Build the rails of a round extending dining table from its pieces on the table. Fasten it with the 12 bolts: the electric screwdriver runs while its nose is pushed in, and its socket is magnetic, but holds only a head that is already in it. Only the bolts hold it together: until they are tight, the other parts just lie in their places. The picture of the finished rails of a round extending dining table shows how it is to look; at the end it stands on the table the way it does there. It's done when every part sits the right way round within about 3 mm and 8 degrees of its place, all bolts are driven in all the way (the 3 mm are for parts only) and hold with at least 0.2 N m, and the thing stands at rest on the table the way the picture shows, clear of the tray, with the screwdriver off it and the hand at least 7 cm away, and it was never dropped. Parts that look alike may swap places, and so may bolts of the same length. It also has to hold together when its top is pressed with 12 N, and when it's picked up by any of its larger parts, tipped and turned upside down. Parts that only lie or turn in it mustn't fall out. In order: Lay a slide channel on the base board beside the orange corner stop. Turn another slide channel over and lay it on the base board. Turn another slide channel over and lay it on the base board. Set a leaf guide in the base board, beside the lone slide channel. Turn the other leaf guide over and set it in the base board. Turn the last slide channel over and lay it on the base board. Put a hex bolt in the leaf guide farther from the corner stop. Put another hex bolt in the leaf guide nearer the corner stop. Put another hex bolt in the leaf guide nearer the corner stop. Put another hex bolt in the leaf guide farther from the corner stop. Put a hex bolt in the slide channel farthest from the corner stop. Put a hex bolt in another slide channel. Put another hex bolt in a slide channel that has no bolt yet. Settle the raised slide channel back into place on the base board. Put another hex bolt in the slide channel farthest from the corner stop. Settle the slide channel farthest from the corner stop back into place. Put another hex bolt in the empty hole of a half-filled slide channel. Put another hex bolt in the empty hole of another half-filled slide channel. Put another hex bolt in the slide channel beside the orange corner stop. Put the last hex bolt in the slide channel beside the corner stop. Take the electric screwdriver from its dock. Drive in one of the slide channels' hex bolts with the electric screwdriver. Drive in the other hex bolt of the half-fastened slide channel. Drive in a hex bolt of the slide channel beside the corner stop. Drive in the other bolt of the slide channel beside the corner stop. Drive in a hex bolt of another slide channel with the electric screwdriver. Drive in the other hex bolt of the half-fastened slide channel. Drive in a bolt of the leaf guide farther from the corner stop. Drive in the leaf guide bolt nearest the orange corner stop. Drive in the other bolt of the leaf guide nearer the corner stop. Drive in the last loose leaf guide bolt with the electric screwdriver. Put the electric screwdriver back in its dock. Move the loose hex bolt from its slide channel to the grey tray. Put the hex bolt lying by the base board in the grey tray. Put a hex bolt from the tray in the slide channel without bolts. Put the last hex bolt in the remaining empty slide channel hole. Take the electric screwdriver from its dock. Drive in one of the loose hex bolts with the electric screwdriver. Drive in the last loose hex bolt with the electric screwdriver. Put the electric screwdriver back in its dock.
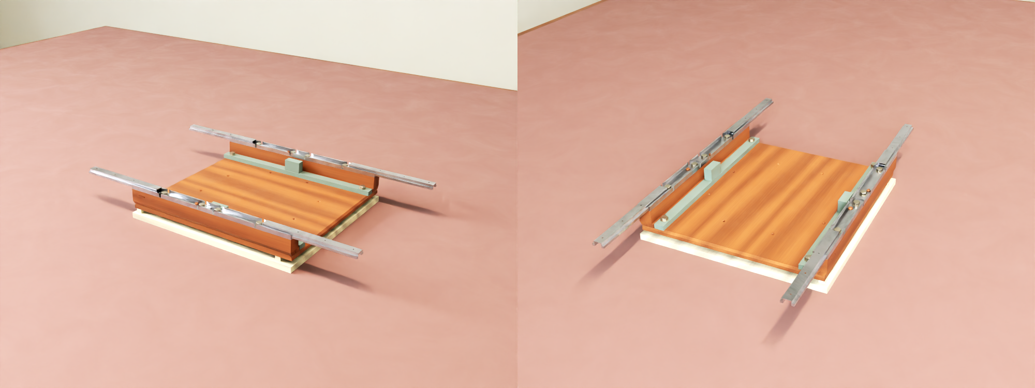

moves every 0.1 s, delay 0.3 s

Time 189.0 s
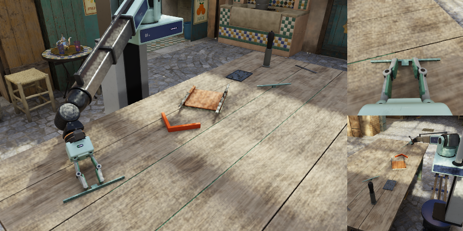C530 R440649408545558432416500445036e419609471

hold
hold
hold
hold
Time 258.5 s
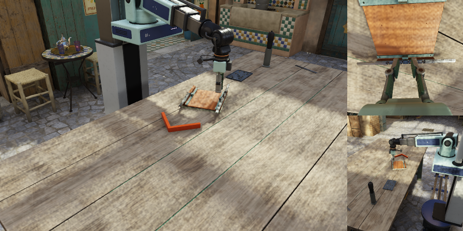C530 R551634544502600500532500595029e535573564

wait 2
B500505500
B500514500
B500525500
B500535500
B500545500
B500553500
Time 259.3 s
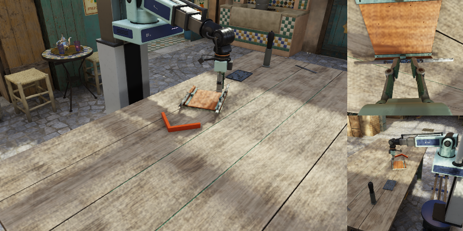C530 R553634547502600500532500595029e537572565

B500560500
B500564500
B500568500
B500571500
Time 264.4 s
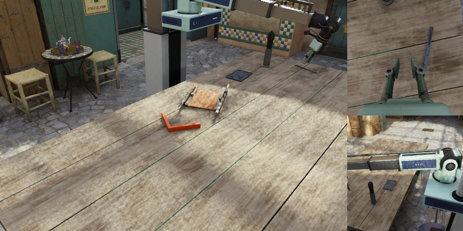C530 R688632635476591533582500558029e679576630

R520525505503505501500
R509523502
R503517501
R501510500
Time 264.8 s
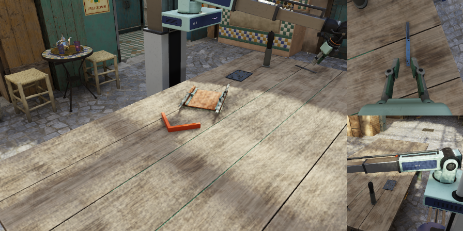C530 R703637639476587543588501547029e695582627

hold
hold
hold
hold
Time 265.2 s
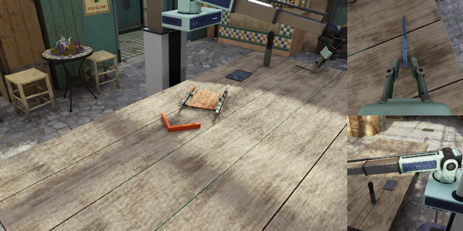C530 R705642639477587544589500546029e697588627

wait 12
R500503500
R500509500
R500513500
R499514500
R499512500
R499509500
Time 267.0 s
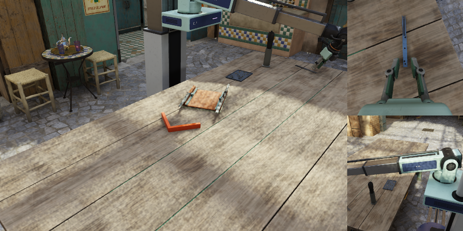C530 R705643639477587544589500546029e697589627

R500506500
hold
hold
R500501500501500501482
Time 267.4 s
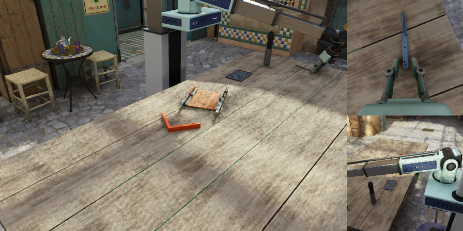C530 R705648639477587544589500546029e697593627

hold
hold
R500500500500501500500
R500500500500500500497
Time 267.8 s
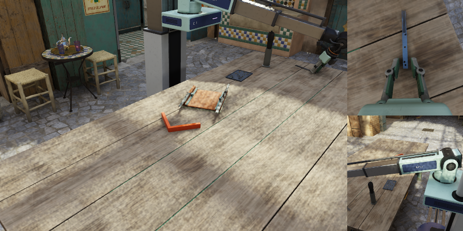C530 R705648639477587544589500546029e697594627

hold
R500500500500500500500
R500500500500500500508
hold
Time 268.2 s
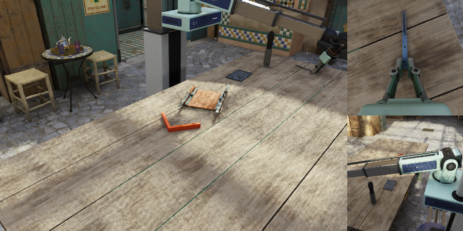C530 R705649639477586545589500546012e697594626

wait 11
R500499500
R500493501497500499500
R500486501494500497500
R499478502489500494500
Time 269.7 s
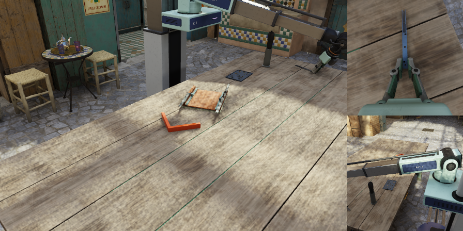C530 R705649639477586545589500546012e697594626

R499474503485500492500
R498471504481500490500
R498471504480500489500
R498470503479500489500
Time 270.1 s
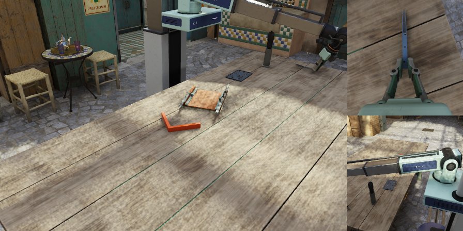C530 R705643640481591536589500546012e694586632

R498471503479500489500
R498471503478500489500
R498473503478500488500
R498474504478500488500
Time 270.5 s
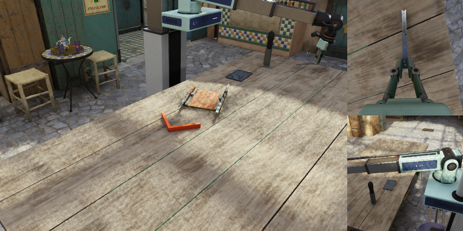C530 R704635641491598517589500546012e689577641

R499475504478500489500
R499478503479500489500
R499480503478500489500
R498482502479500489500
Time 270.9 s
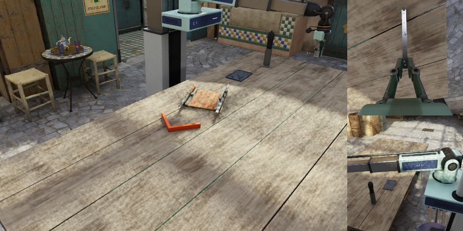C530 R703626642504600492589500545012e680567655

R498482503478500489500
R499484502478500489500
R499487502478500488500
R499490502478500488500
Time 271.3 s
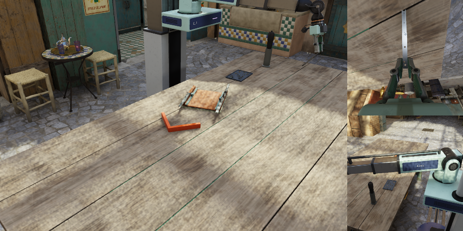C530 R703618643517592465589500545012e670564672

R499492502479499489500
R500493502479499489500
R500495502479500489500
R500499502478500489500
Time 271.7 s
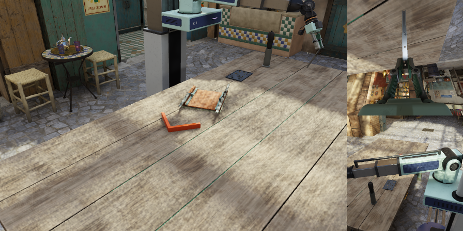C530 R702615643527580446589500545012e665566681

R500502501478500489500
R500505501478500489500
R500506502479499489500
R496508510484499491500
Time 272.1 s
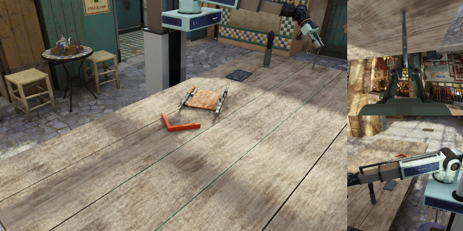C530 R702614643536560429589500545012e659573690

R491510518
R487510526501500500500
R484510528509501505500
R485511528515500508500
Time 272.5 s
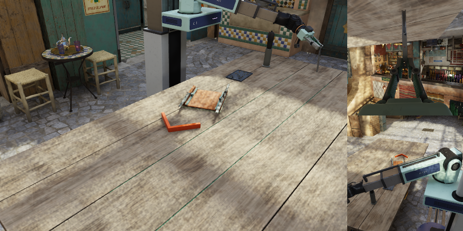C530 R702616645542539418589500546012e656586696

R485512527518500510500
R487514525519500510500
R488516524520500510500
R489518522520500510500
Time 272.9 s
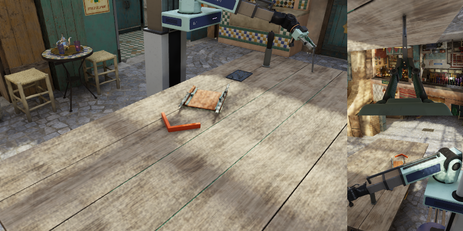C530 R696619655540550423589500546012e651584704

R490519520520500510500
R491520518519500510500
R491520517519500510500
R492519517519500510500
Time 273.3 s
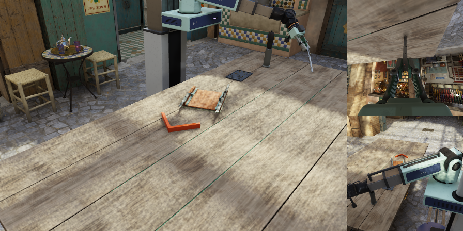C530 R693623662534567434589500546012e650580705

R492519516519500510500
R493521514519500510500
R494522512519500510500
R494522511518500509500
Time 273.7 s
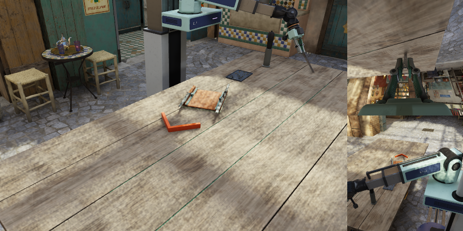C530 R690630668526583450589500545012e651578702

R495522509517500509500
R496520508515500508500
R497517506514500507500
R498515504512500506500
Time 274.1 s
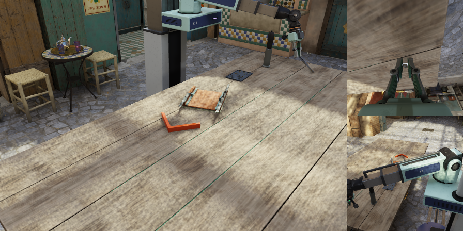C530 R688637672516594469589500545012e655578697

R498514503510500505500
R499513502509500505500
R499512502508500505500
R499510501508500504500
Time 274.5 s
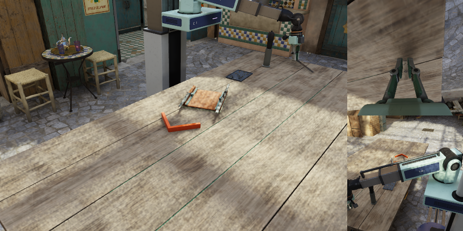C530 R687643674509598484589500545012e658581691

R499509501506500503500
R499508501505500503500
R500507501505500503500
R500506500505500503500
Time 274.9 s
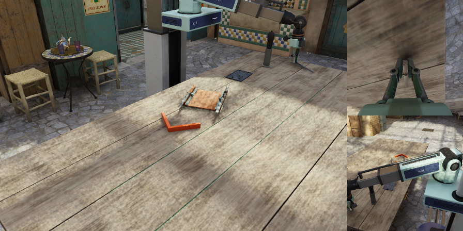C530 R686647675503600494589500545012e662584686

R500506500504500502500
R500504500503500501500
R500502500501500500518
R500501500
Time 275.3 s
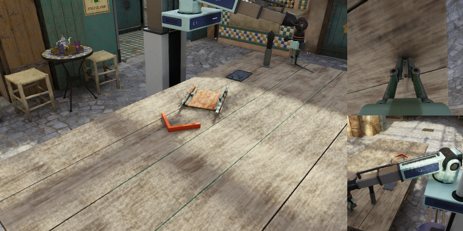C530 R686649675501600498589500545012e663586684

hold
hold
hold
hold
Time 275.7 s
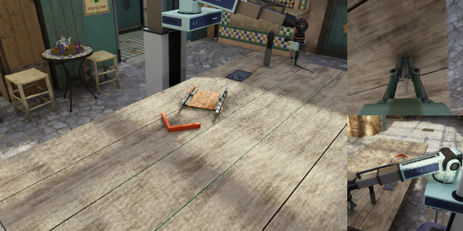C530 R686650675500600500589500546022e664587683

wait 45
R501499498
R505498492
R508497484
R512498478
R512500476
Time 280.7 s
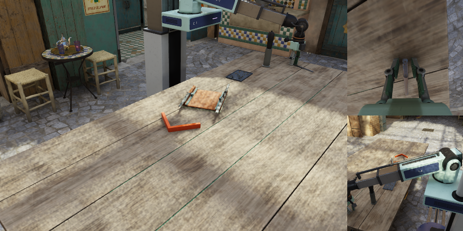C530 R686650675500600500589500545030e664587683

R510502480
R507503485
R504502491
hold
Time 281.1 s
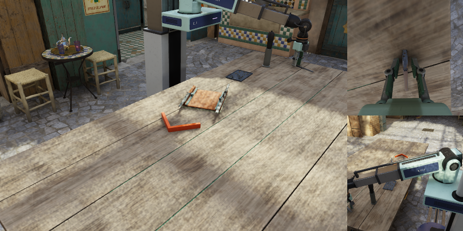C530 R690649668500600500589500546030e668587676

hold
R500500500500500500470
hold
hold
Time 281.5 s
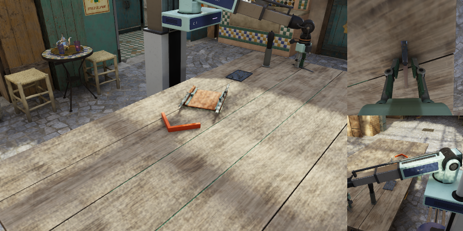C530 R691650665500600500589500545030e669587674

hold
hold
hold
hold
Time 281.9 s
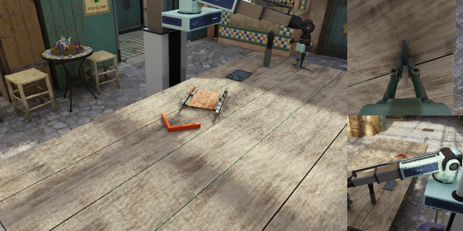C530 R691650665500600500589500545012e669587674

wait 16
R500494500
R500483500
R498466499
R496451498500499500500
R491441496500497500500
R485437493500494501500
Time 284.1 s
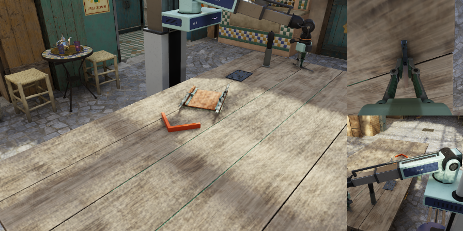C530 R691648665500600500589500545012e669586674

R476439487500490501500
R467444481500487501500
R457454476500483500500
R449465472500481500500
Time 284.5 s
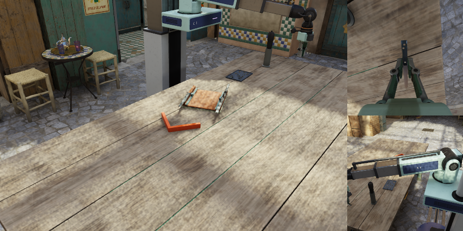C530 R688628664500600500587500549012e665566672

R444476469500478500500
R441485467500477501500
R441492465500476501500
R441497464500476501500
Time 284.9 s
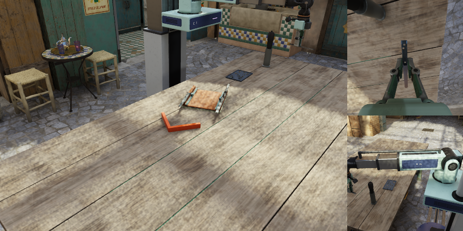C530 R677614657500600500578500562012e654556668

R441499464500476500500
R440499465500476500500
R440499466499476500500
R440498466499476501500
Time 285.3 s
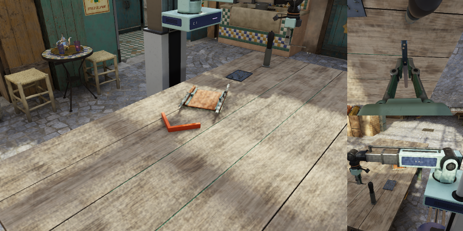C530 R657610646500600501559499581012e637553659

R440499466499476501500
R441500466500476501500
R440500466500476501500
R440500466500476501500
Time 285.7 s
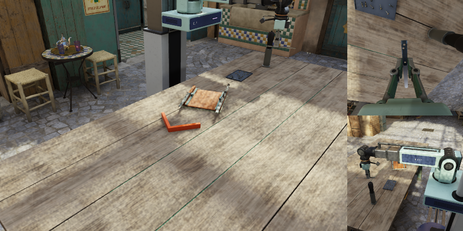C530 R637610634501600500535499594012e619553650

R440500466500476501500
R440501466500476500500
R440501466500476500500
R439500465499476500500
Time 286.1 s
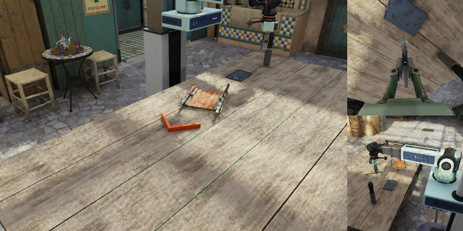C530 R618610623500600501508499600012e602552642

R439500465499476501500
R440500465499476501500
R440500466500476501500
R440500466500476501500
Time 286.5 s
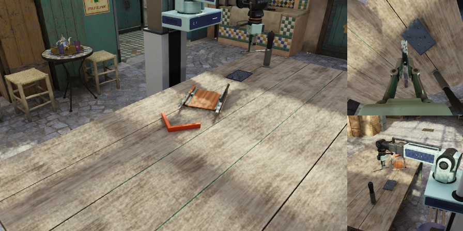C530 R598610612501600501481499598012e585553633

R440500466500476500500
R440500466500476500500
R440500466500476500500
R440500466500476501500
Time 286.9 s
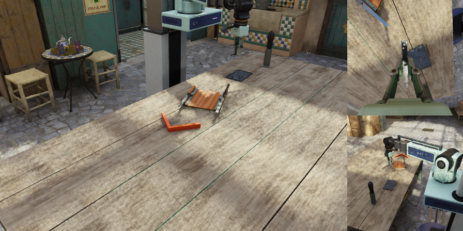C530 R578610600500600500455500589012e569553623

R439501466499476501500
R439501466499476501500
R439506466500476501500
R441512466500476500500
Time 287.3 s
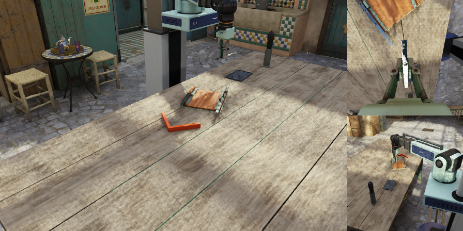C530 R558610589501600501432500574012e553553613

R446523469500478500500
R452535472500481500500
R462545478500485501500
R473551484500489501500
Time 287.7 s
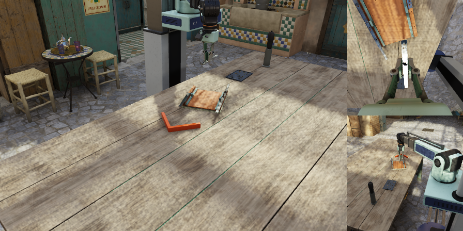C530 R538612578500600500415500553012e536554603

R484549491500493501500
R492544495
R497535498
R499526499
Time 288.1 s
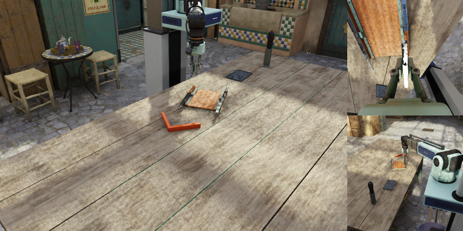C530 R524625570500600501407500535012e525565594

R500516500
hold
hold
hold
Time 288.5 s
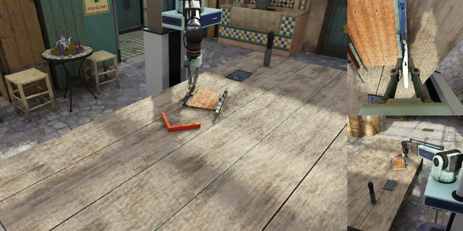C530 R522638568500600501405500533012e523576593

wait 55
R500501500
R500503501499499499500
R500505501
R500505500
R500504499
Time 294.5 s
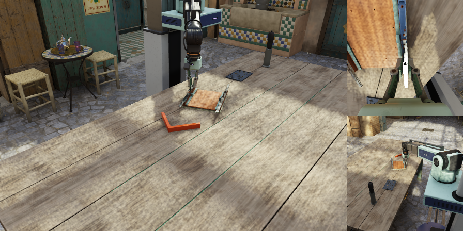C530 R522640568500600501405500533012e523578593

R500503499
R500503499
hold
R500501499500500500514
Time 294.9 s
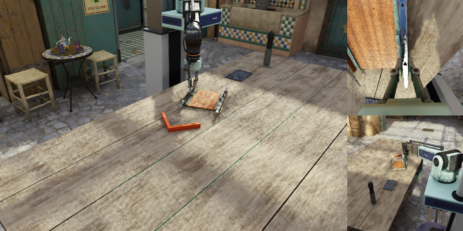C530 R522641569501600500405501532012e523579593

R500500500500500500510
hold
R500500500
hold
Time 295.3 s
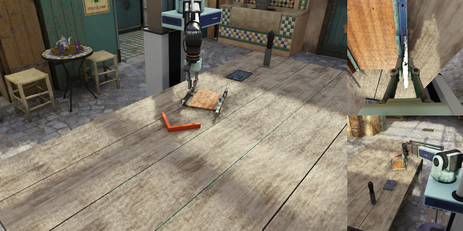C530 R522642568501600500405501532012e523580593

hold
hold
hold
hold
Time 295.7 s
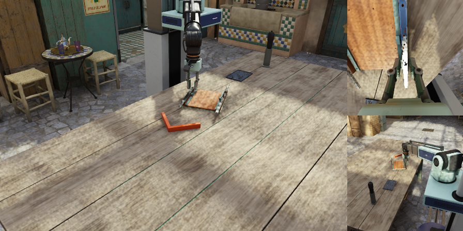C530 R522642568501600500405501532022e523580593

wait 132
R500497500
R501487501500501500500
R505478504499503500500
R515473512497508501500
R525477520494513503500
R534485526492518504500
R538493529491520505500
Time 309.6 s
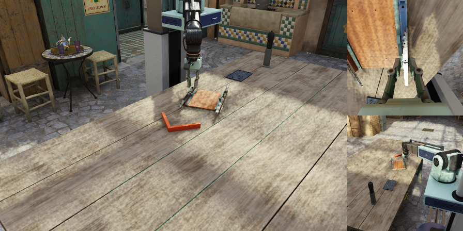C530 R523638568501600499406501533022e523577594

R539498530491521505500
R539500530491522506500
R540499530491522506500
R540499530492522507500
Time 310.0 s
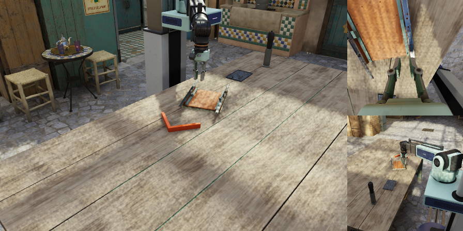C530 R532632576496600492413500549022e533572605

R540500531492521507500
R540500530493521508500
R539500531493521508500
R539499530494522508500
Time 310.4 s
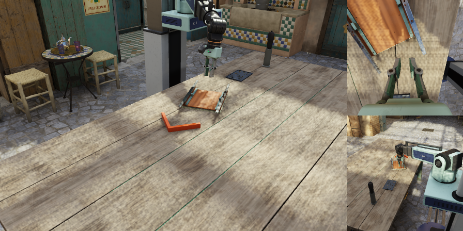C530 R545632586486598485427500569022e549572619

R539500531495522508500
R539500531495522509500
R540500531496522509500
R539500531496522510500
